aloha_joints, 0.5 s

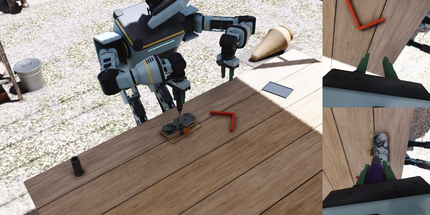R joints 127 32 -84 102 -82 98 151, 496 -131 211, -1 0 -100, -99 -17 1, 36. L joints 119 45 -78 112 93 -100 -13, 472 198 182, 0 0 -100, -99 -16 0, 39. Torso joints 362. Base. Camera 1668 -934 1288, -68 40 -62, 56 82 -8
[2.077, 0.783, -1.365, 1.956, 1.632, -1.750, -0.231, 0.36, 2.222, 0.567, -1.469, 1.779, -1.434, 1.717, 2.628, 0.33, 0.362, 0.000, 0.000, 0.000]

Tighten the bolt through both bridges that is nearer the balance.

[2.077, 0.783, -1.366, 1.956, 1.631, -1.751, -0.230, 0.36, 2.213, 0.593, -1.473, 1.764, -1.450, 1.717, 2.586, 0.24, 0.362, 0.000, 0.000, 0.000]
